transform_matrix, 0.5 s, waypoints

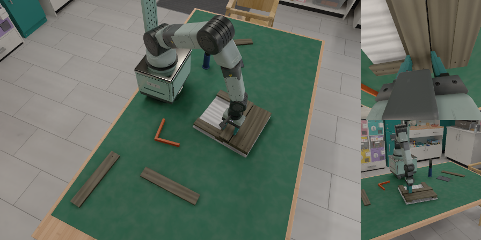R 426 -147 59, 0 0 -100, 98 -19 0, 51. Camera 463 -848 1108, -23 51 -83, 91 41 0
matrix: 0.188 0.982 0.003 0.426 0.982 -0.188 0.000 -0.147 0.001 0.003 -1.000 0.059; gripper: 0.051

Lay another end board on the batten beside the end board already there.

matrix: 0.189 0.982 0.004 0.429 0.982 -0.189 0.003 -0.148 0.003 0.004 -1.000 0.055; gripper: 0.041
